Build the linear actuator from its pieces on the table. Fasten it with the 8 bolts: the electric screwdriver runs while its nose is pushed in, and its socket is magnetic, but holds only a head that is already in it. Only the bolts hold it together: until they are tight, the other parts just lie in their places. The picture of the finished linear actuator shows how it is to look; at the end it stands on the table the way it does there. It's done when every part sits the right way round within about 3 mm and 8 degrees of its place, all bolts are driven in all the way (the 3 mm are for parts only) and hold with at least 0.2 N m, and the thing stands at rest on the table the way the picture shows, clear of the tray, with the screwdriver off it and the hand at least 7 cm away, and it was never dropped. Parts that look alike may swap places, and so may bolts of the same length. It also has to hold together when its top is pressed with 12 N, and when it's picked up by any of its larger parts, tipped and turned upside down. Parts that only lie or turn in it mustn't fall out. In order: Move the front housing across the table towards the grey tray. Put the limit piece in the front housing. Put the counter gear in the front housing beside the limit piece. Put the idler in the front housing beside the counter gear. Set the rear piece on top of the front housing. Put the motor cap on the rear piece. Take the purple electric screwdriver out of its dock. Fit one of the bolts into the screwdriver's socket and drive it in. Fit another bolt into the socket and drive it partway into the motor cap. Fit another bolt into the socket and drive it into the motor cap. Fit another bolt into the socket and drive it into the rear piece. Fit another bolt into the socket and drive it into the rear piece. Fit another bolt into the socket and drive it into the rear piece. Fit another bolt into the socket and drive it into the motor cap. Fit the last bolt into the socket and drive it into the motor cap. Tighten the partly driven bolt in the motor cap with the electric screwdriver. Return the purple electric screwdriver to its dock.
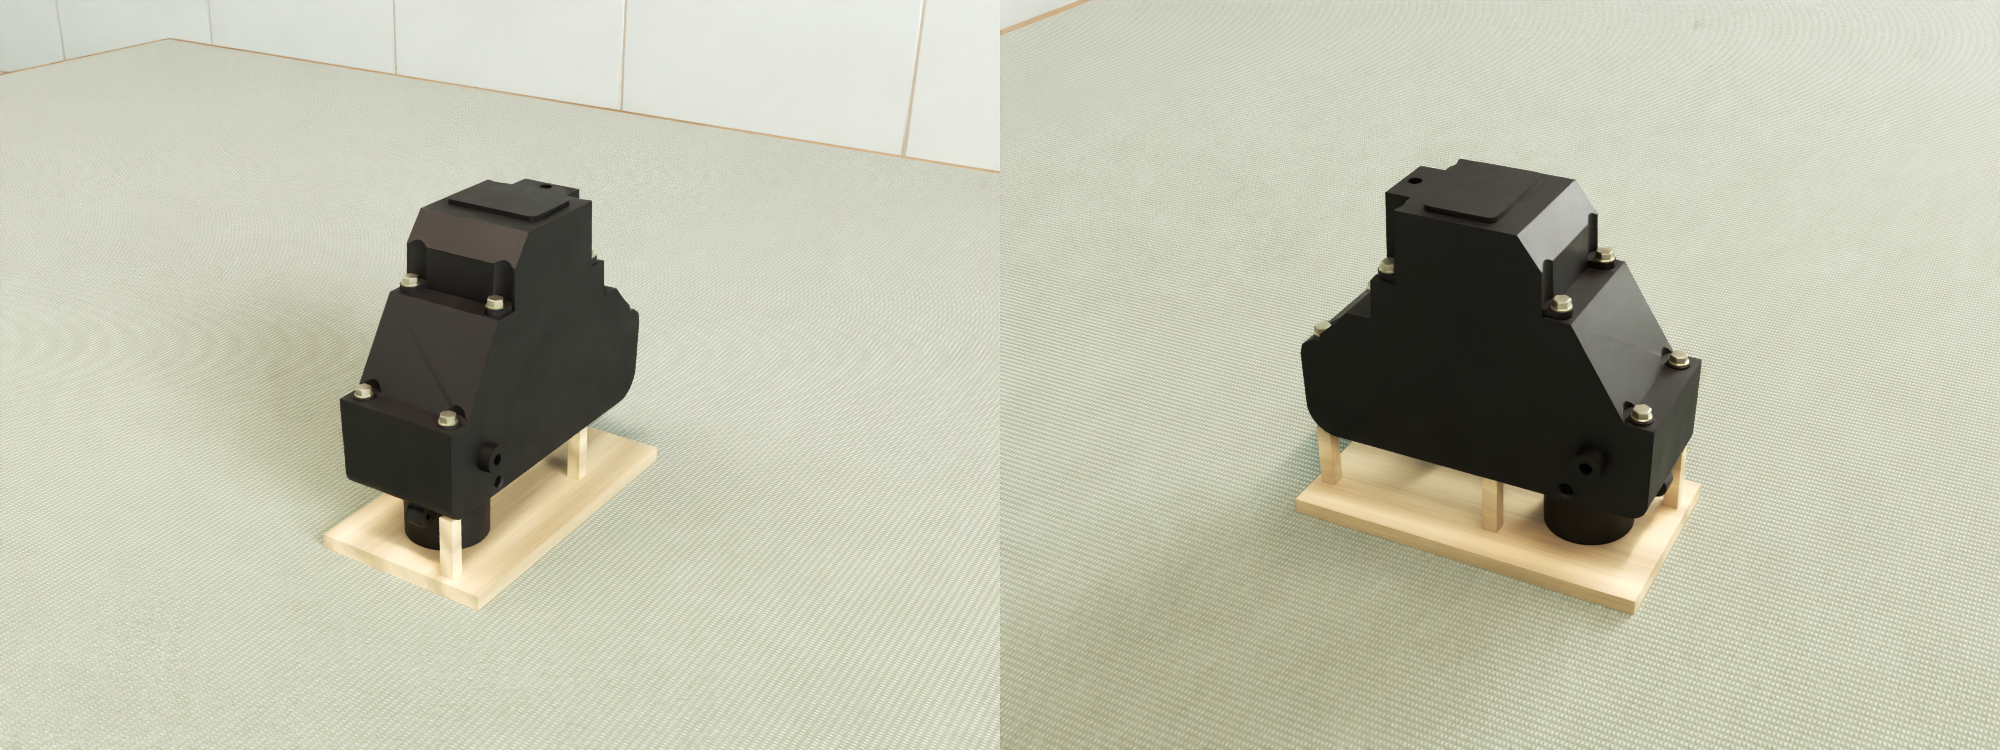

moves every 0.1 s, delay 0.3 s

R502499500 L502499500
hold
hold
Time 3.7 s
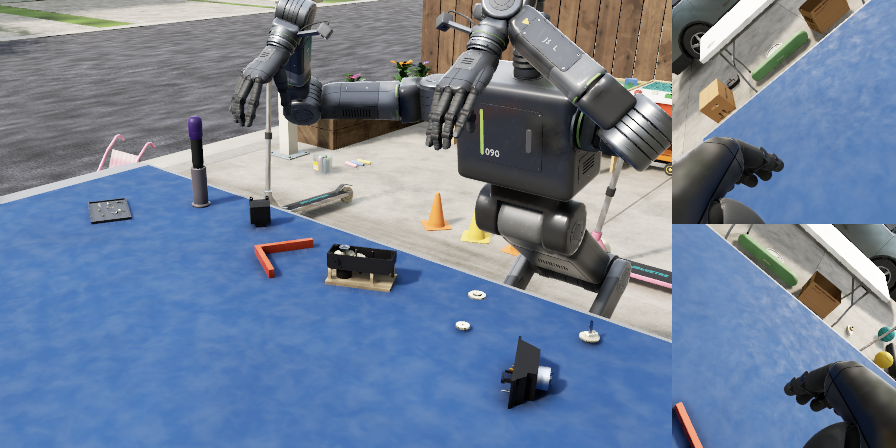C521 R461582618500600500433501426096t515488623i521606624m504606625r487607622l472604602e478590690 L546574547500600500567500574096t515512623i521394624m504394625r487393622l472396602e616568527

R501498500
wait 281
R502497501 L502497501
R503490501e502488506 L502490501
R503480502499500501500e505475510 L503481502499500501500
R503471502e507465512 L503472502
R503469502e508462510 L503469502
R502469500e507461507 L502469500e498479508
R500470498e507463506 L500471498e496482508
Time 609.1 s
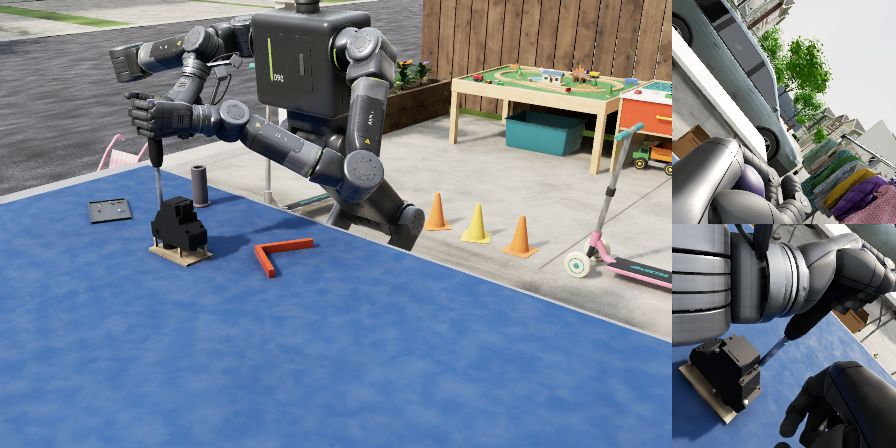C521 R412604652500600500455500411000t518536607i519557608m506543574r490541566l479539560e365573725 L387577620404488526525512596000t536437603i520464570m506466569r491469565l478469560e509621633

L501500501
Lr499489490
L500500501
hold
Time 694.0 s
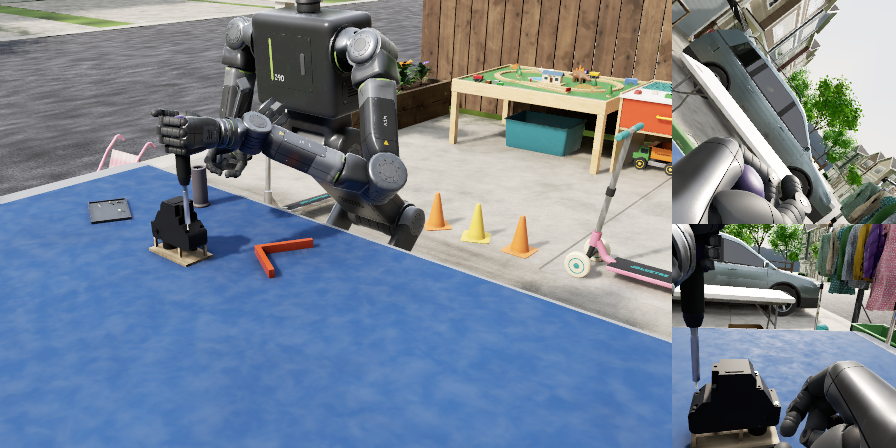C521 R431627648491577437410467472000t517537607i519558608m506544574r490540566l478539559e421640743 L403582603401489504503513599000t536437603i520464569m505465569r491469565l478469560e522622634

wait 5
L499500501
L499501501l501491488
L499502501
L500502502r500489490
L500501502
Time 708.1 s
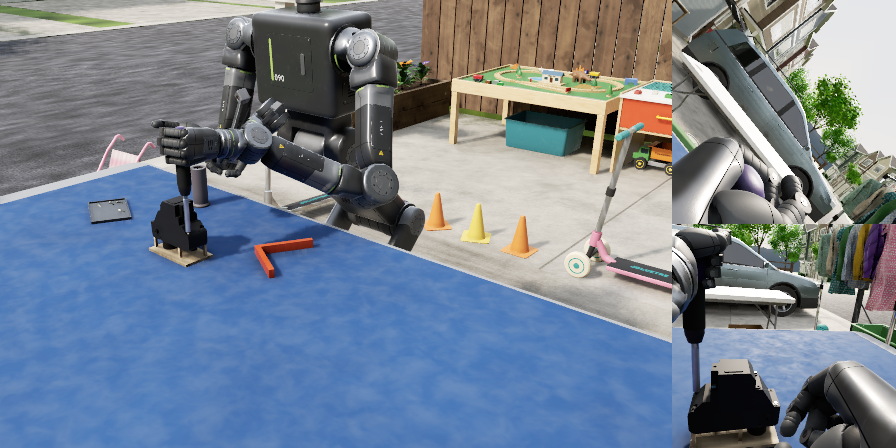C521 R431626649491577436410467472000t517537607i519558608m506544574r490540566l478539559e421640743 L402588603401490504503515599000t536437603i520464569m506465569r491469565l478469560e518632646

L499508499
hold
hold
Ll501491488
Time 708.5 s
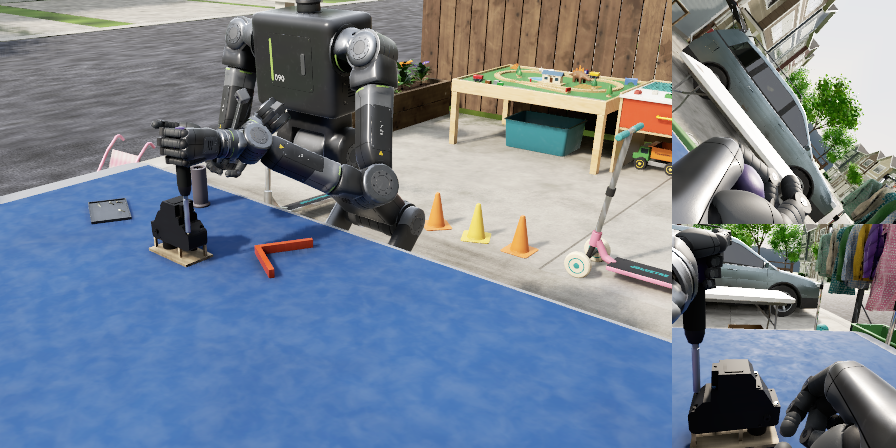C521 R431627649491577436410467472000t517537607i519558608m506544574r490540566l478539559e421640743 L402588603401490504503514599000t536437603i520464569m506465569r491469565l478469560e518632646

hold
L500508499
hold
hold
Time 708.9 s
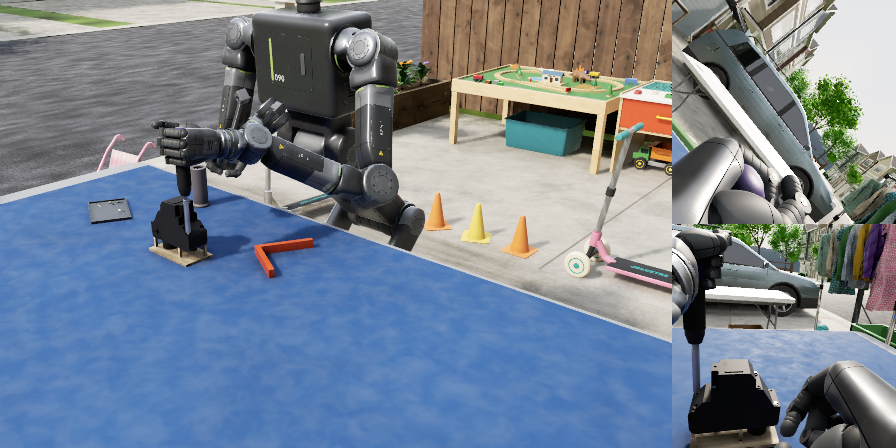C521 R431627649491577436410467472000t517537607i519558608m506544574r490540566l478539559e422640743 L402588603401490504503514599000t536437603i520464569m506465569r491469565l478469560e518632646

hold
hold
L499508499
hold
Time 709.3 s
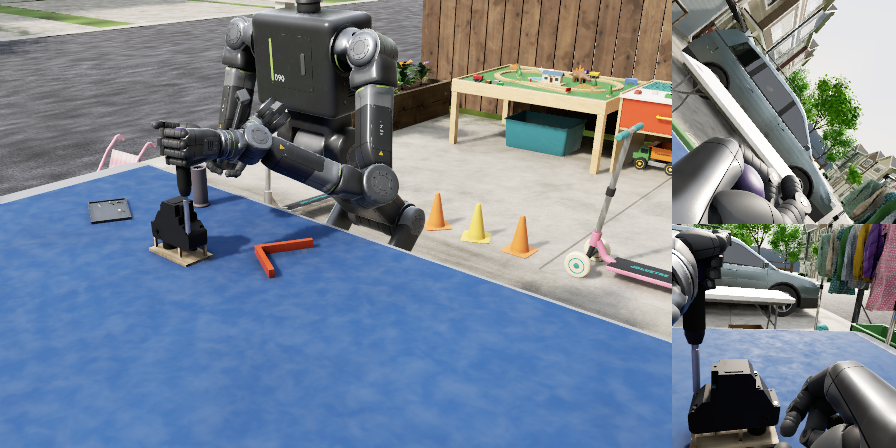C521 R431626649491577436410467472000t517537607i519558608m506544574r490540566l478539559e422640743 L402589603401490504503514599000t536437603i520464569m506465569r491469565l478469560e518632646

hold
Ll500492488
hold
hold
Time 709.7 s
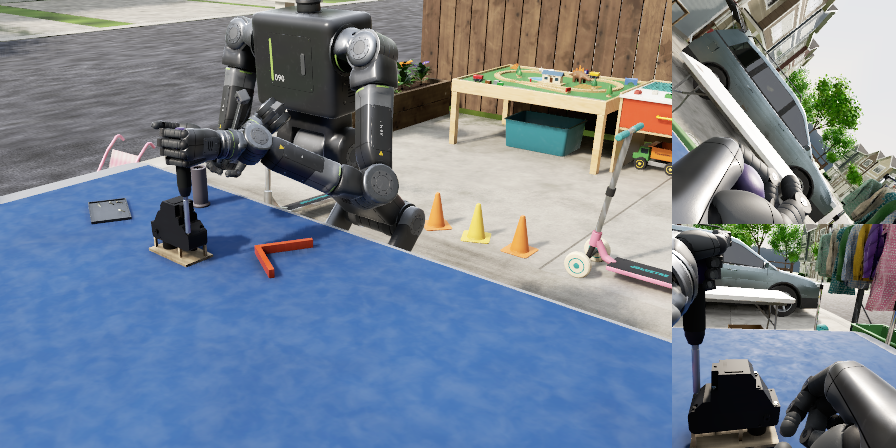C521 R431626649491577436410467472000t517537607i519558608m506544574r490540566l478539559e421640743 L402589603401490504503514599000t536437603i520464569m506465569r491469565l478469560e518632646

L500508499
hold
hold
hold
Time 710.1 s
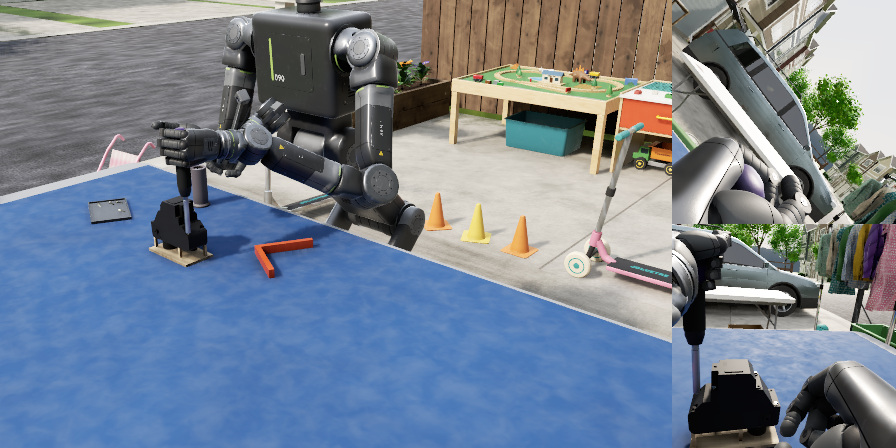C521 R431626649491577436410467472000t517537607i519558608m506544574r490540566l478539559e421640743 L402589603401490504503514599000t536437603i520464569m506465569r491469565l478469560e518632646

L499508499
hold
hold
hold
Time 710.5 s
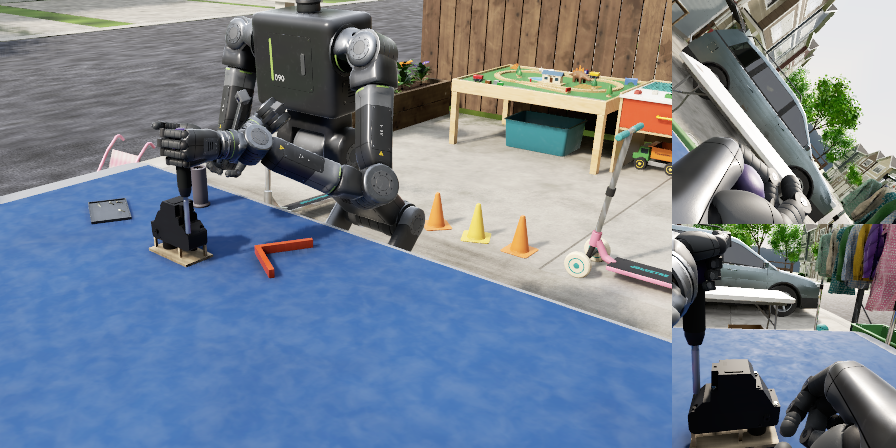C521 R431626649491577436410467472000t517537607i519558608m506544574r490540566l478539559e421640743 L402589603401490504503514599000t536437603i520464569m506465569r491469565l478469560e518632646

hold
hold
L499508499
hold
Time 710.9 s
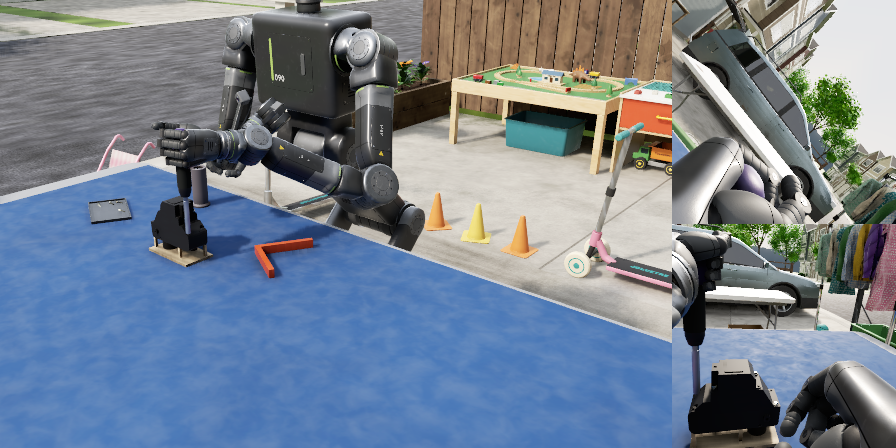C521 R431626649491577436410467472000t517537607i519558608m506544574r490540566l478539559e421640743 L402589603401490504503515599000t536437603i520464569m506465569r491469565l478469560e518632646

hold
hold
hold
hold
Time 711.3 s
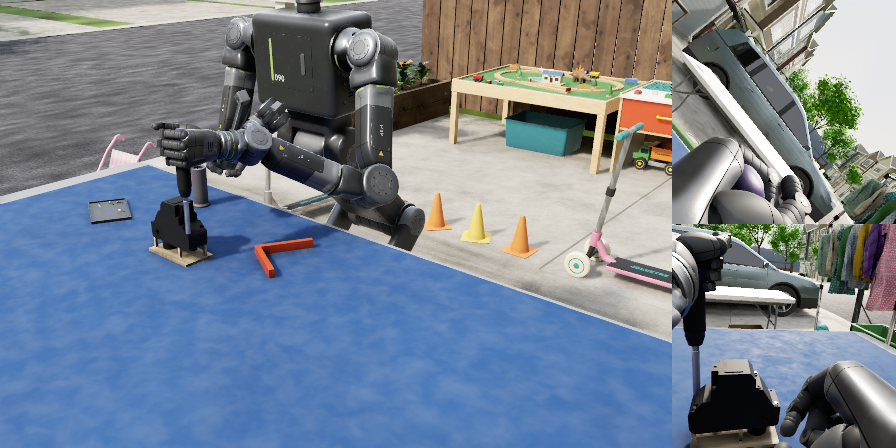C521 R431626649491577436410467472000t517537607i519558608m506544574r490540566l478539559e421640743 L402589603401490504503515599000t536437603i520464569m506465569r491469565l478469560e518632646

L500508499
Li502490486
hold
hold
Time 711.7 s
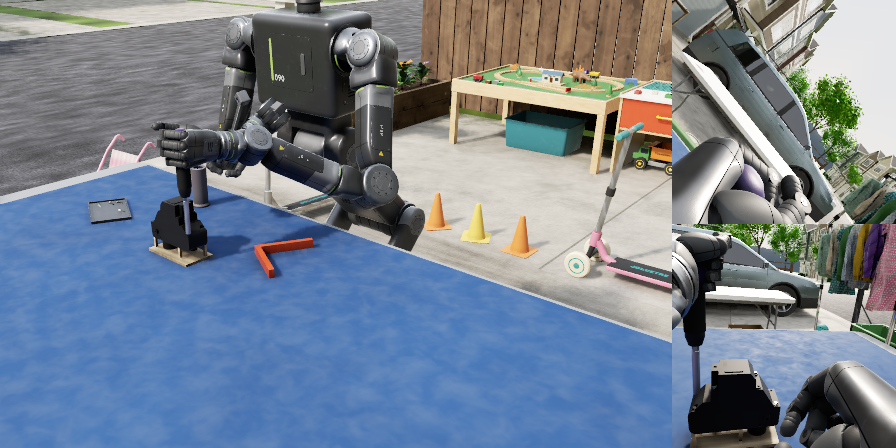C521 R431626649491577436410467472000t517537607i519558608m506544574r490540566l478539559e421640743 L402589603401490504503515599000t536437603i520464569m506465569r491469565l478469560e518632646

hold
Lm499490491
hold
hold
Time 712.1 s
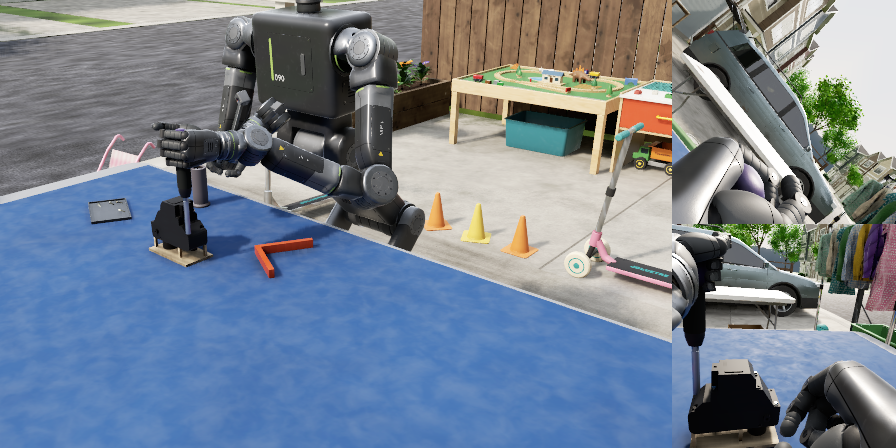C521 R431626649491577436410467472000t517537607i519558608m506544574r490540566l478539559e421640743 L402589603401490504502515599000t536437603i520464569m506465569r491469565l478469560e518632647

L499506499
L499489498
L500466498e497485478
L500459499
L500467501m500490492
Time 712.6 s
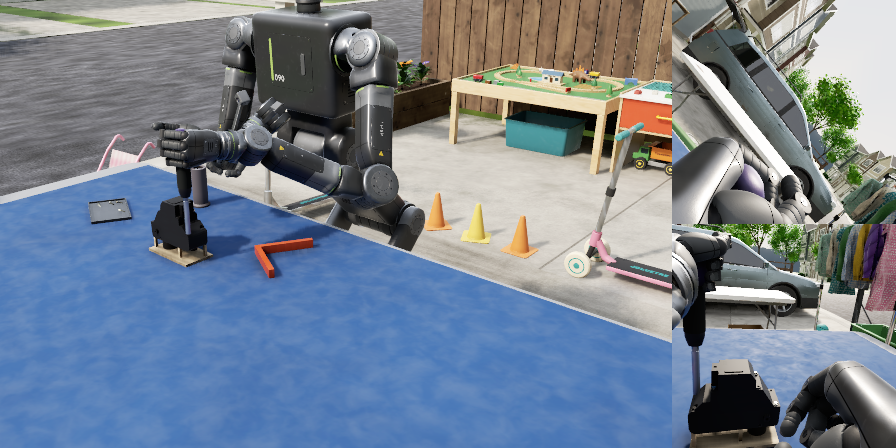C521 R431627649491577436410467472000t517537607i519558608m506544574r490540566l478539559e421640743 L402589603401490504503514599000t536437603i520464569m505466569r491469565l478469560e518632646

L499485502
hold
hold
hold
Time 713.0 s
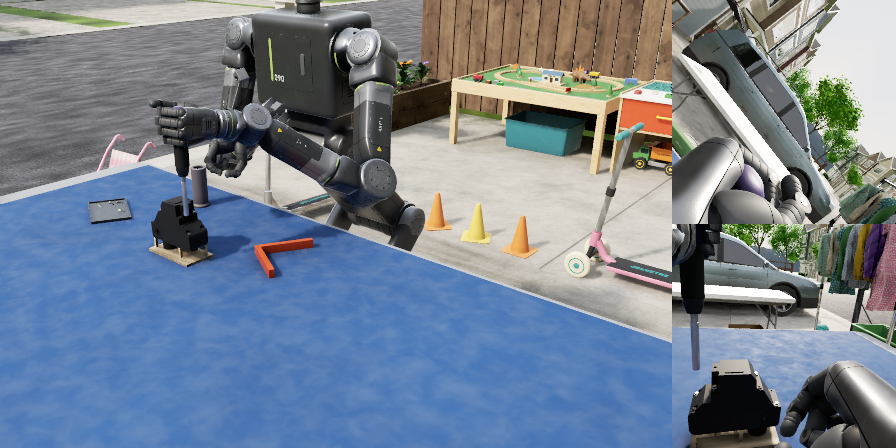C521 R431627648491577437410467472000t517537607i519558608m506544574r490540566l478539559e421640743 L402577602401490504502513599000t536437603i520464569m505465569r491469565l478469560e516627639

hold
hold
hold
hold
Li501491485
hold
Lm500490492
hold
hold
hold
hold
hold
Ll501491488
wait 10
Li502490486
hold
hold
hold
hold
Ll500492488
hold
hold
hold
hold
hold
hold
Li501490486
hold
hold
hold
hold
hold
hold
hold
hold
Ll501491488
hold
hold
hold
hold
hold
Lr499490490
hold
hold
hold
hold
hold
hold
hold
Li502490486
hold
Ll500492488
hold
hold
hold
hold
R498499502500499500500t500497500i499503500 Lm501490492
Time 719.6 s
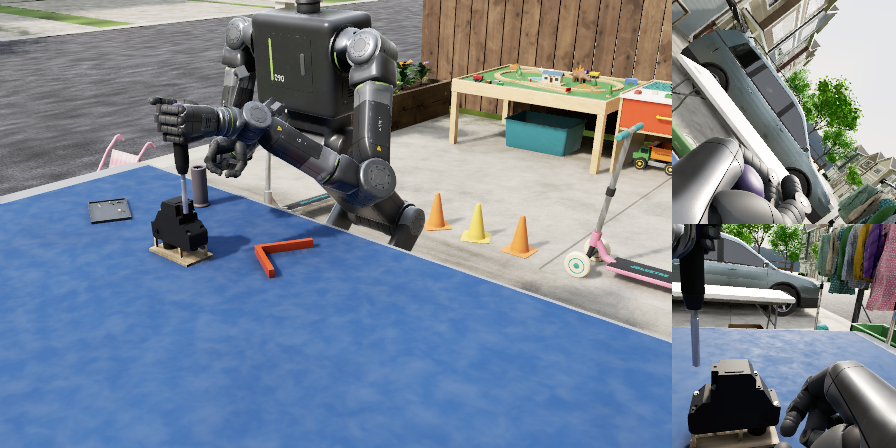C521 R431627648491577437410467472000t517537607i519558608m506544574r490540566l478539559e422640743 L402576602401489504503513599000t536437603i520464569m505465569r491469565l478469560e516626639

R495499503501496501500
R489499505503492503500
R483499507505487504500
R479498509507484505500
R477498510507482506500 Lm499490493
R477498510507481506500e454485519
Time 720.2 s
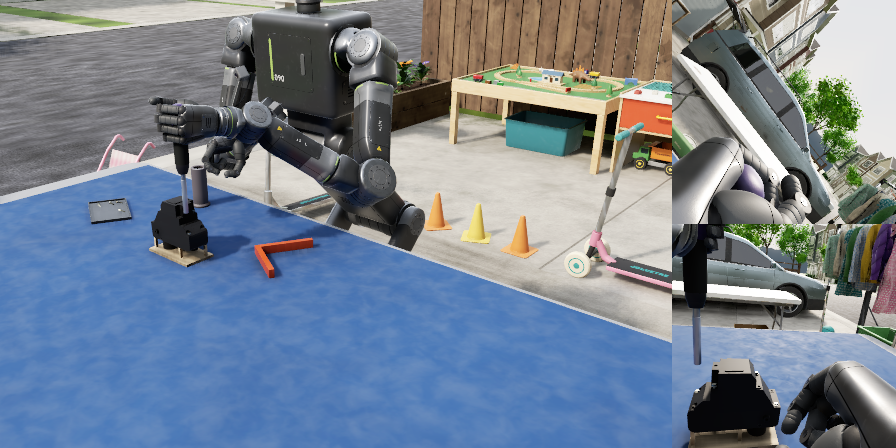C521 R430627649493578438412466467003t517534607i518560608m506544574r490540566l478539559e418640745 L402576602401489504503513599000t536437603i520464569m506465569r491469565l478469560e516626639

R477498511507481505500 L500498501
R477497510507482505500 Ll501491488
R477497510507481506500 Lm500490492
R477498509507481506500
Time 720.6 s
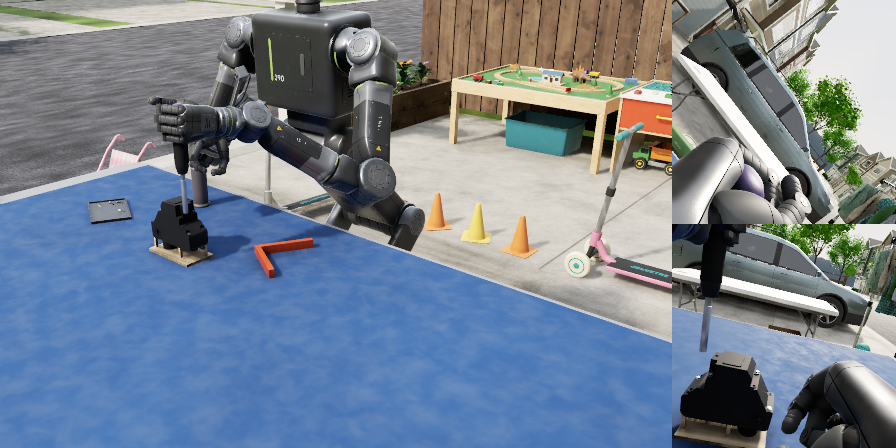C521 R421627653501583445425464444003t517534607i518560608m506544574r490540566l478539559e403636752 L402576603401489504503513599000t536437603i520464569m505465569r491469565l478469560e516626639

R477499510507481506500
R476499510507481505500
R476499510507481505500
R476499509506481505500
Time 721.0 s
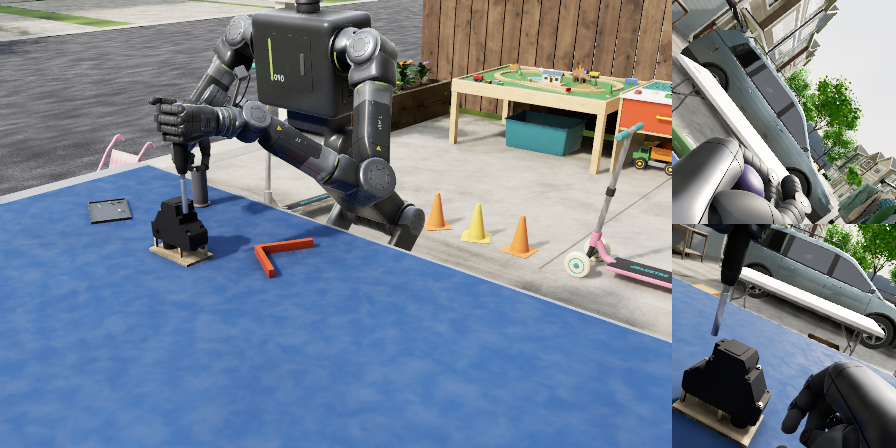C521 R412626657507589455446465424003t517534607i518560608m506544574r490540566l478539559e386627759 L402576602401489504503513599000t536437603i520464569m506465569r491469565l478469560e516626639

R478499510505481505500
R478500511505480505500
R478501511505480505500
R477501510504480505500
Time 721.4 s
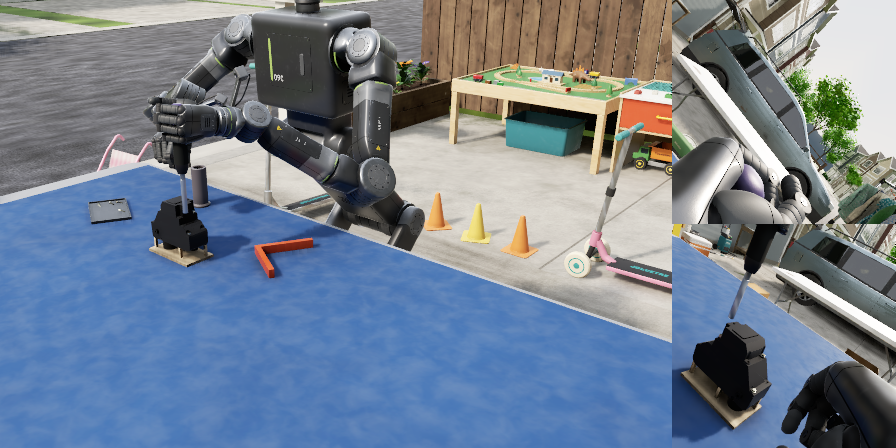C521 R403627661510593466470470409003t517534607i518560608m506544574r490540566l478539559e372614767 L402576603401490504503513599000t536437603i520464569m506465569r491469565l478469560e516626639

R478502510503480505500
R479503511503480504500
R479504511502480504500 Ll500491488
R479504510502480504500 Li501490486
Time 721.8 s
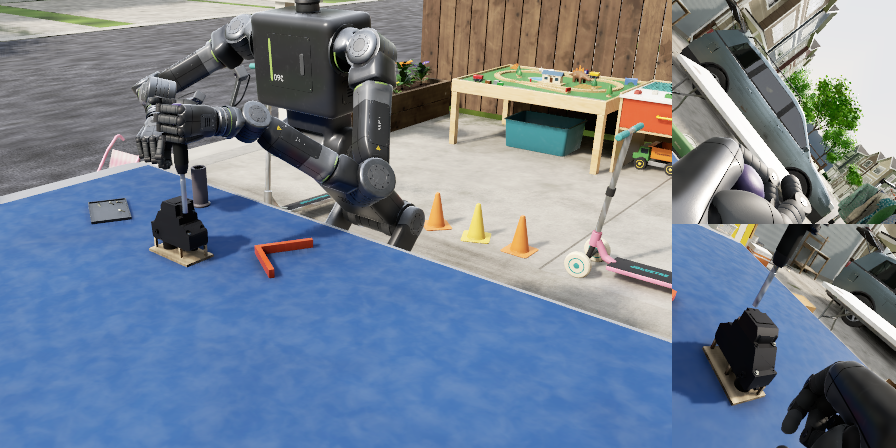C521 R394627665511596475498475403003t517534607i518560608m506544574r490540566l478539559e364601774 L402576603401490504503513599000t536437603i520464569m506465569r491469565l478469560e516626639

R479505510502479504500 Lr499489491
R480505510501479503500
R480504509501479503500
R481505509501479504500
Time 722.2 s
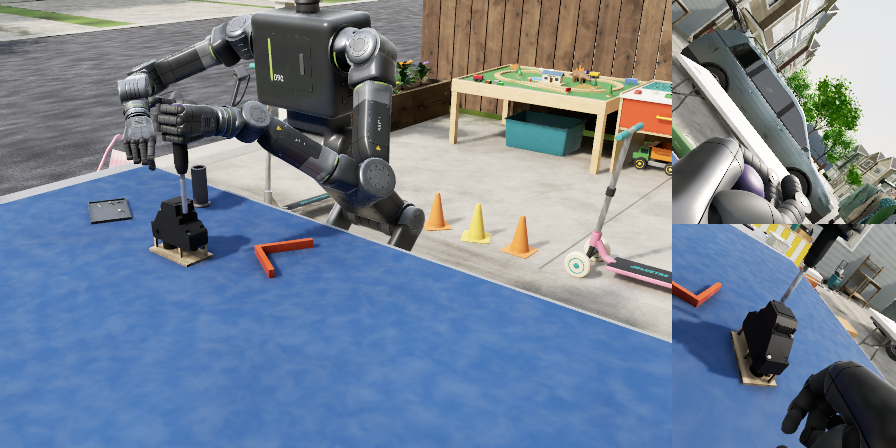C521 R385629669511598481525479406003t517534607i518560608m506544574r490540566l478539559e361594777 L402576603401490504503513599000t536437603i520464569m506465569r491469565l478469560e516626639

R480505510501479504500
R479506510501479504500
R479505510501479504500
R479505509501479504500
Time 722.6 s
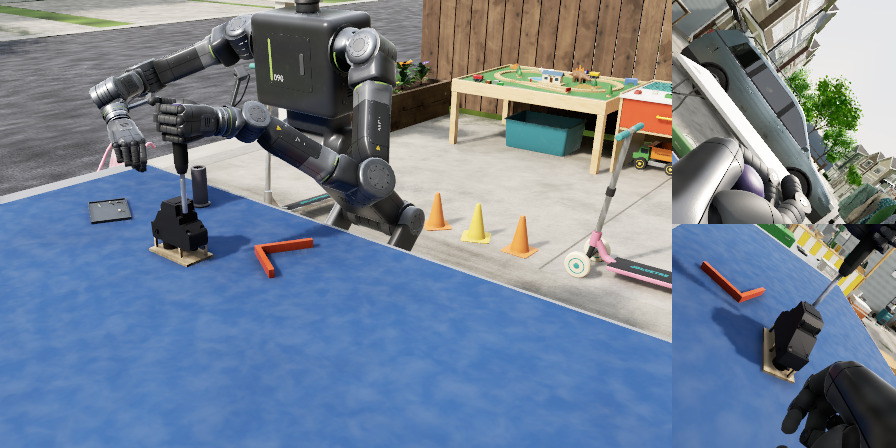C521 R376632673512598487552483416003t517534607i518560608m506544574r490540566l478539559e361593775 L402576603401490504503513599000t536437603i520464569m506465569r491469565l478469560e516626639

R479505509502480504500e497495480
R479505509502479504500
R479505510501479504500
R479505511501479504500
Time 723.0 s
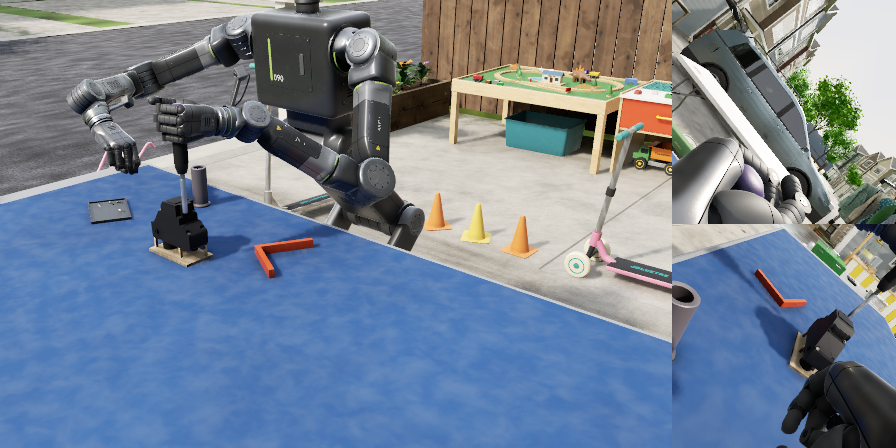C521 R367635677510599491574486434003t517534607i518560608m506544574r490540566l478539559e360593769 L402576603401490504503513599000t536437603i520464569m506465569r491469565l478469560e516626639

R479505511502480504500
R479505511502480504500 Lr498490490
R479505510502480504500
R480506510501479504500
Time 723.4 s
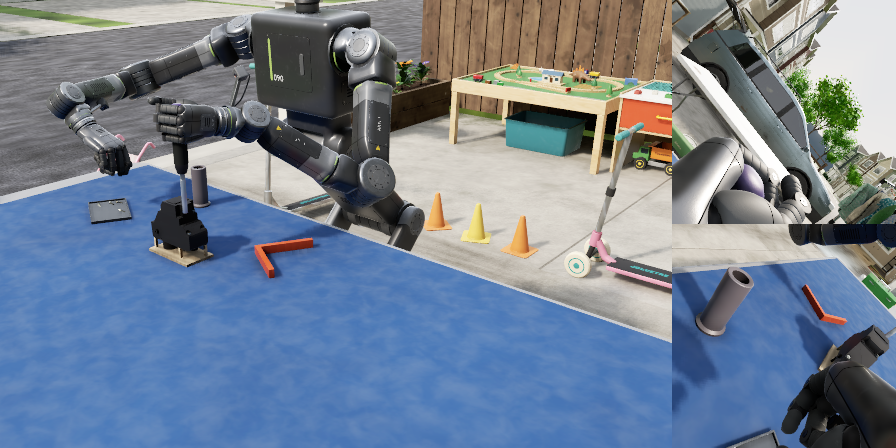C521 R358637681507600495590491458003t517534607i518560608m506544574r490540566l478539559e359591761 L402576603401490504503513599000t536437603i520464569m506465569r491469565l478469560e516626639

R480507509501479504500
R483512508501483504500
R489519506501489503500 Ll500491489
R495522504501494502500 Li502490486r499489490
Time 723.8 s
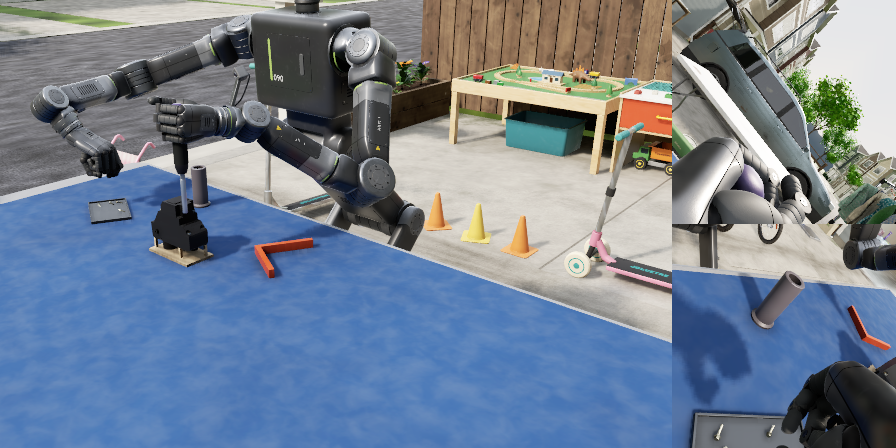C521 R349640685503600498599497485003t517534607i518560608m506544574r490540566l478539559e359589752 L402576603401490504503513599000t536437603i520464569m506465569r490469565l478469560e516626639

R499517502
R500509501
R501503501
hold
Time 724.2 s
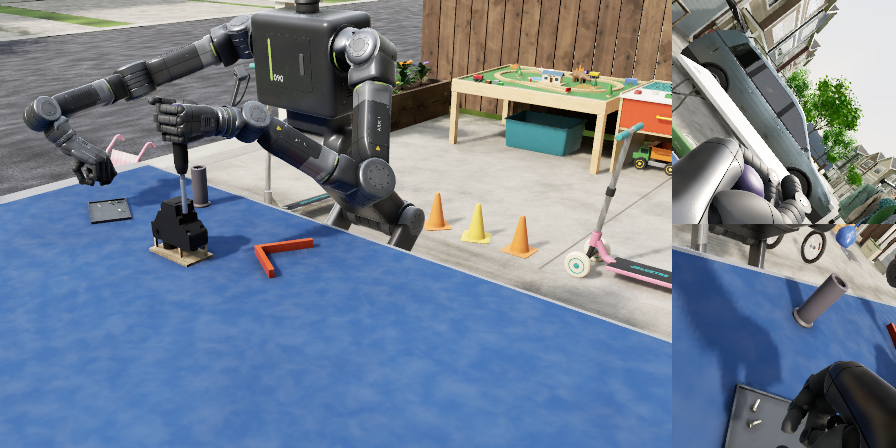C521 R344647688500600500600500502003t517534607i518560608m506544574r490540566l478539559e361589746 L402576603401490504503513599000t536437603i520464569m506465569r491469565l478468560e516626639

hold
hold
hold
Lr499489490
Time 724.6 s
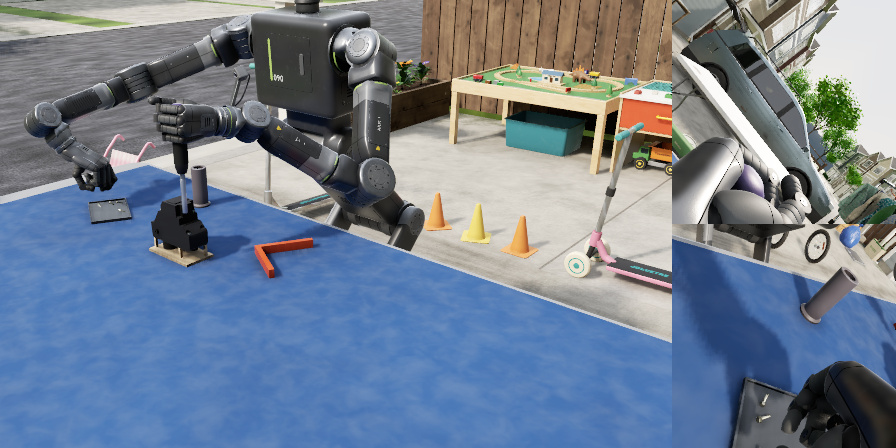C521 R344650688499600500600501503003t517534607i518560608m506544574r490540566l478539559e361590745 L402576603401490504503513599000t536437603i520464569m506465569r491469565l478468560e516626639

Ll500492488
hold
hold
hold
hold
hold
hold
Ll501491488
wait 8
R501500500
R501504500500499500500
R501509500500498500500
R502515500500498500500
R501519500500498500500
R501517501 Lr500489490
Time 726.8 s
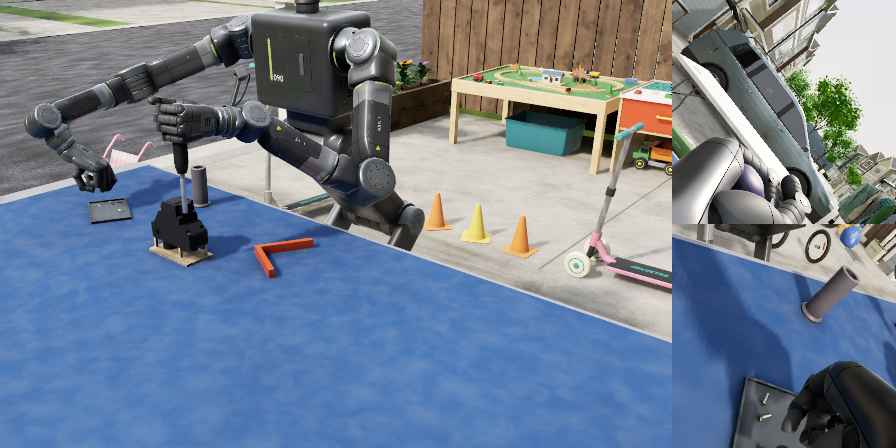C521 R344651688500600500600500504003t517534607i518560608m506544574r490540566l478539559e361591745 L402576603401490504503513599000t536437603i520464569m506465569r491469565l478469560e516626639

R501512501500502500500
R502506502500509500500e498502508
R503501502500515500500 Li501490486
R504499503500519500500 Lr499489490
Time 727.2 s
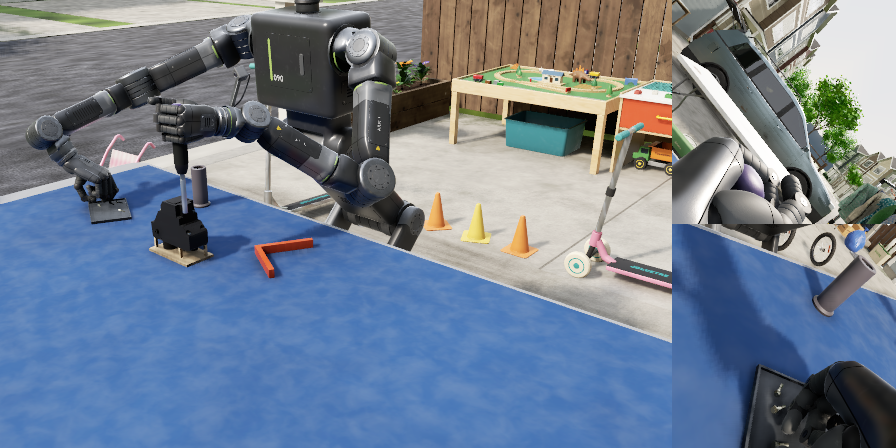C521 R344658688500600500600500506003t517534607i518560608m506544574r490540566l478539559e363593742 L402576603401490504503513599000t536437603i520464569m506465569r491469565l478469560e516626639

R505498502499521500500
R505498502499521500500 Lm499490492
R504498502500521500500 Ll500492488
R504499502500521500500 Lr498489490
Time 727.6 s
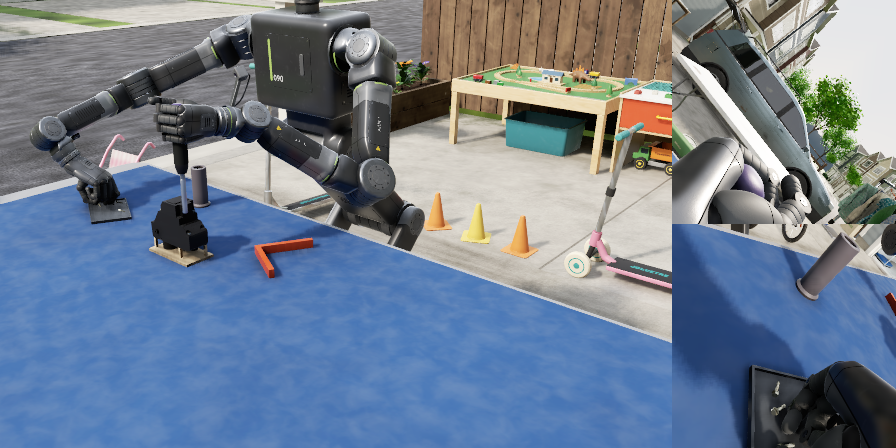C521 R345659688500600500599500485003t517534607i518560608m506544574r490540566l478539559e362594747 L402576603401490504503513599000t536437603i520464569m506465569r492469565l478469560e516627639

R504499501500521500500
R505499501499521500500
R505498500499520500500
R505498501500520500500e500498523 Lm500490492
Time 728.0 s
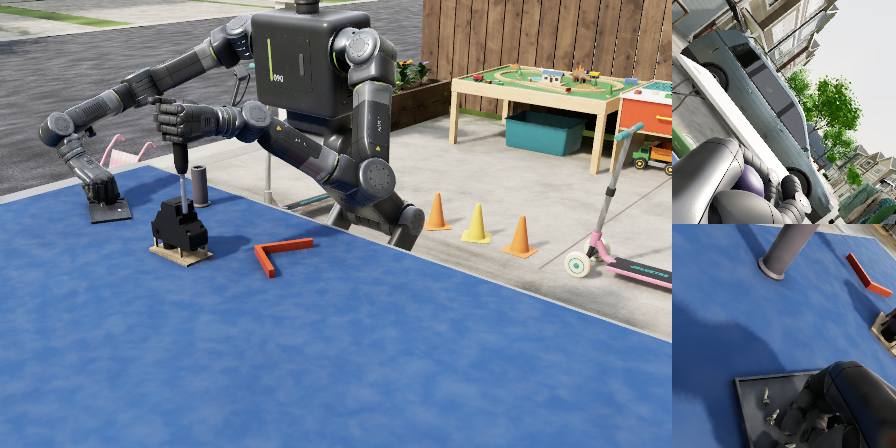C521 R346659689500600500590500457003t517534607i518560608m506544574r490540566l478539559e361596758 L402576603401490504503513599000t536437603i520464569m505465569r491469565l478469560e516627639

R504497500500517500500t500503500i500497500
R503492500500508500500t500503499i500498499
R502488499500497500500t501505498i501496498m500500497r500500498l501501498
R500487498499488501500t501506497i501495497r500500497
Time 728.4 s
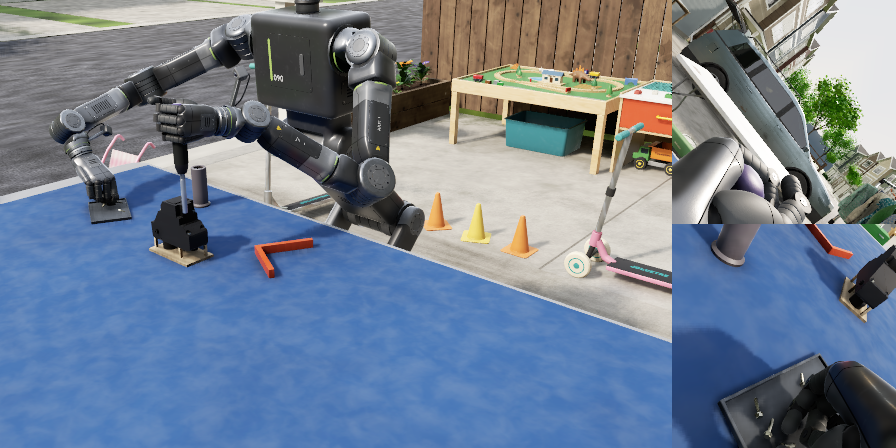C521 R348659689500600500575500434003t517534607i518560608m506544574r490540566l478539559e362597768 L402576603401490504503514599000t536437603i520464569m505465569r491469565l478469560e516626639

R500490498499482500500m500500497l501501497
R500492498500479500500m500500497r500500497 Li502490486
R501493499501479500500t500502499i500498499m500500497r500500497l500500498 Lm500490492
R501494499500479500500t499495502i499503502m500500502r500500502l500500502
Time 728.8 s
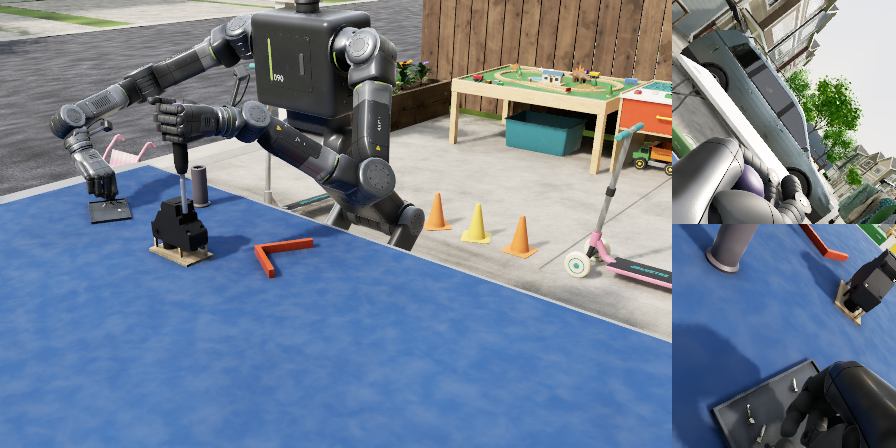C521 R348655688499600499578500438000t518540604i519555606m506544571r491540564l479540557e361596769 L402576603401490504503513599000t536437603i520464569m505465569r491469565l478469560e516626639

R501494499500479500500t499495503m500501503r499501504
R500494499500479500500m500501503l500500503
R500493499500481501500m500500502r500500502 Lr499489490
R501495499500485500500l500499501
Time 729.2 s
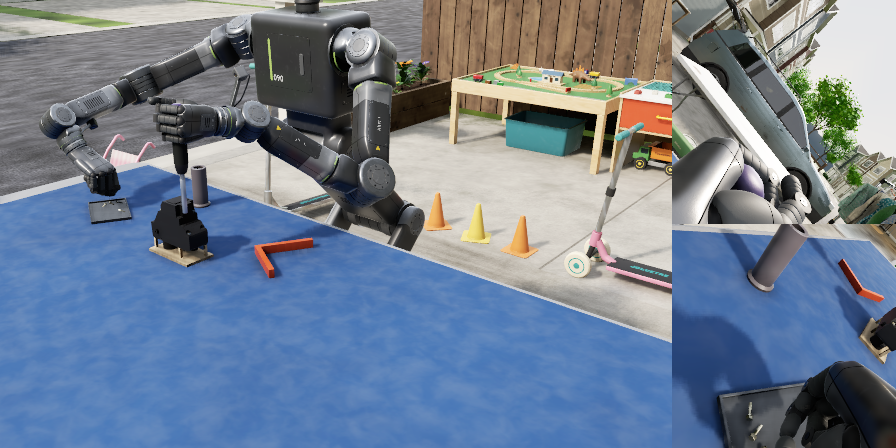C521 R348653688500600499593500463000t518540605i519556606m506544570r491540563l479540557e361595760 L402576603401490504503513599000t536437603i520464569m505465569r491469565l478469560e516626639

R501496499501490500500m500500502
R501498500501495500500m500500502 Ll501491488
hold
hold
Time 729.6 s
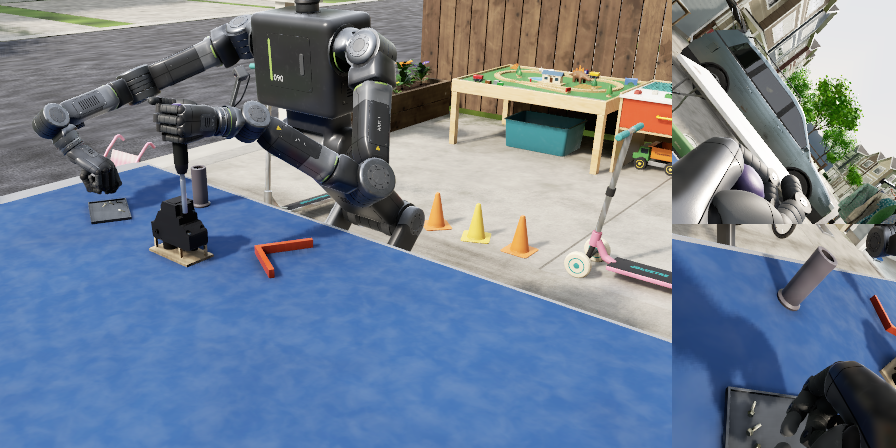C521 R348651687500600499599500486000t517537607i518558607m506544573r490540566l479539559e361593752 L402576603401490504503513599000t536437603i520464569m505465569r491469565l478469560e516626639

hold
Lm501490492
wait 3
Lm500490492
hold
Lm499490492
hold
R501500500
R501503500
R501507500500501500500
R500511500500503500500
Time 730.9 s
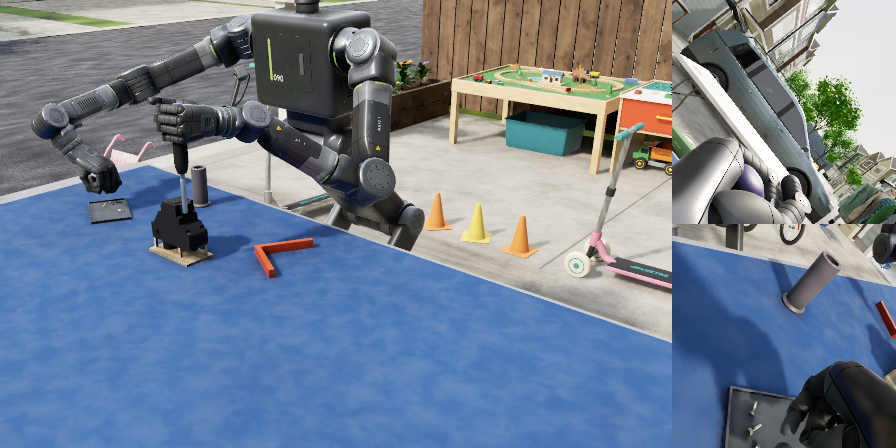C521 R348651687500600500599500489000t517537607i518558607m506544575r490540566l479539559e361593750 L402576603401490504503513599000t536437603i520464569m505465569r491469565l478469560e516626639

R500513500
R500512499500502501500
R501511499e501501497
R502508500 Le502497497
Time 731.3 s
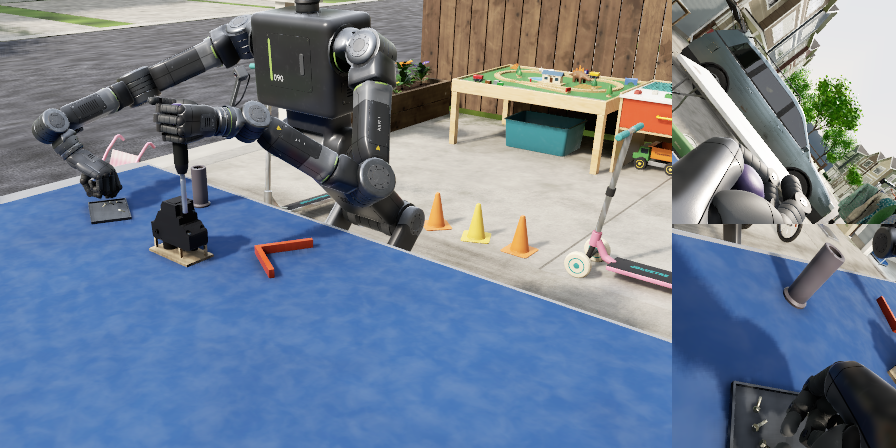C521 R347655687500600500599500486000t517537607i518558607m506544575r490540566l479539559e362594750 L402576603401490504503513599000t536437603i520464569m505465569r491469565l478469560e516626639

R501505500 Ll500492488
Li501490486
hold
hold
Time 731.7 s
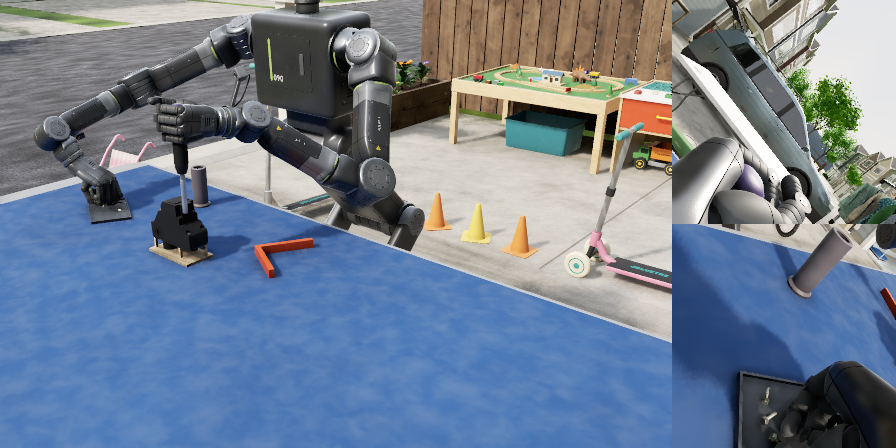C521 R347659687500600500599500485000t517537607i518558607m506544575r490540566l479539559e362595749 L402576603401490504503513599000t536437603i520464569m505465569r491469565l478469560e516626638

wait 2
L501498501
hold
R501499501
R501501501
R501502501
R501503501
Rt500500499
Rt501503498i501498499m500500498r500500499l500500499 Li502490486
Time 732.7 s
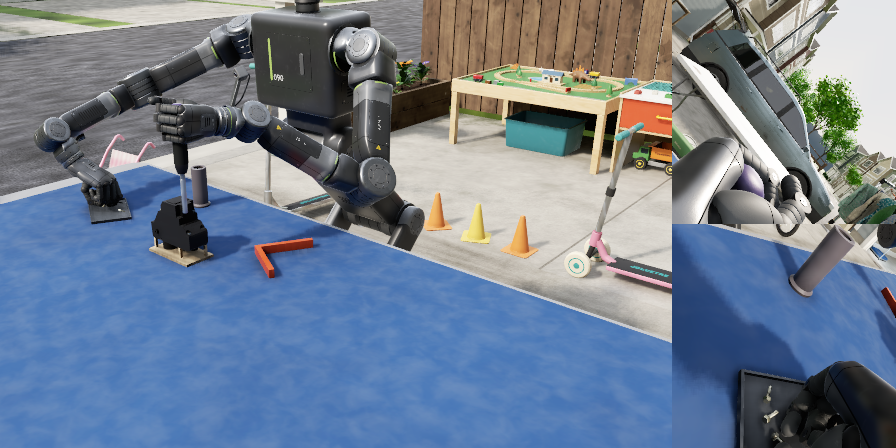C521 R347660687499600500599501485000t517537607i518558607m506544575r490540566l479539559e362595748 L402576603401490504503513599000t536437603i520464569m505465569r491469565l478469560e516626638

R501502501t501505498i501496499m500500497r500500497l500500497
Rt501505498i501495499m500500497l501500497
Rm500500497r500500497 Lm500490492
Rt500503499m500500497r500500497l501501498
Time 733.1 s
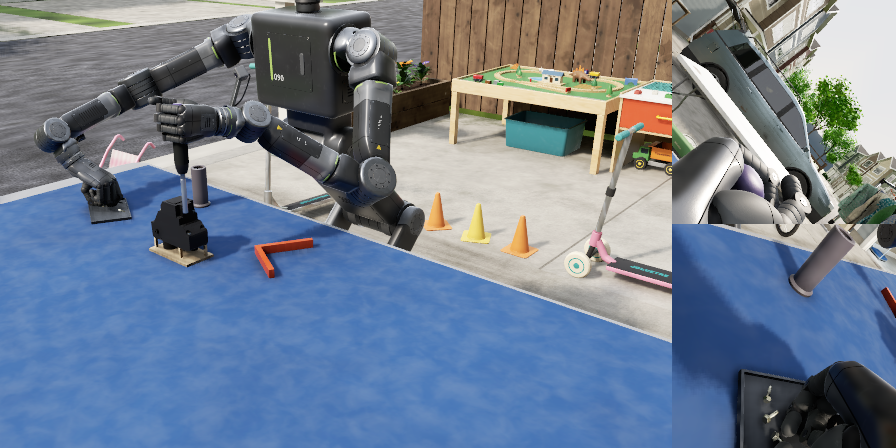C521 R348660686500600500599500485000t517537605i519557606m506544574r490540566l479539559e363595748 L402576603401490504503513599000t536437603i520464569m505465569r491469565l478469560e516626638

Rm500500497l500500498
R500502502i500497499m500500497r500500497l500500498
Rt500504498m500500497r500500497l500500498
Ri500496499m500500497l500501498
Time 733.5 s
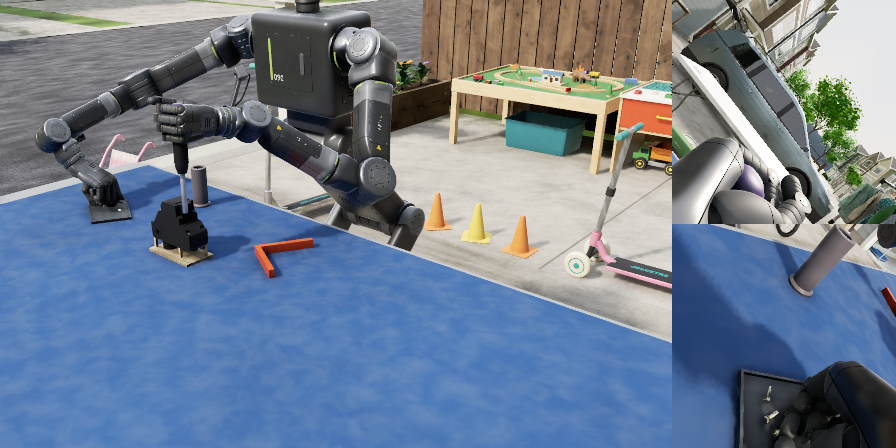C521 R348660686500600500599500485000t518541605i519554606m507544570r490540562l479539556e363595748 L402576603401490504503513599000t536437603i520464569m505465569r491469565l478469560e516626638

R500502501m500500497r500501497l500501498 Ll501491488
Rm500500497
Rm500501498l500501499
Rr499501499l500501499
